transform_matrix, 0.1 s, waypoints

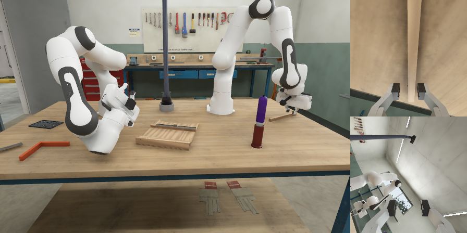R 487 -155 1004, -61 35 71, 61 -36 71, 40. L 183 759 797, 0 0 -100, -90 -44 0, 29. Camera 1343 6 1186, -94 4 -33, 4 100 0
right matrix: -0.505 0.610 -0.610 0.487 -0.863 -0.361 0.353 -0.155 -0.005 0.705 0.709 1.004; gripper: 0.040
left matrix: 0.436 -0.900 0.004 0.183 -0.900 -0.436 0.002 0.759 0.000 -0.005 -1.000 0.797; gripper: 0.029

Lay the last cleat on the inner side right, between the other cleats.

right matrix: -0.506 0.605 -0.615 0.487 -0.863 -0.360 0.356 -0.155 -0.006 0.711 0.703 1.004
left matrix: 0.446 -0.895 0.000 0.178 -0.895 -0.446 0.001 0.758 -0.001 -0.001 -1.000 0.780
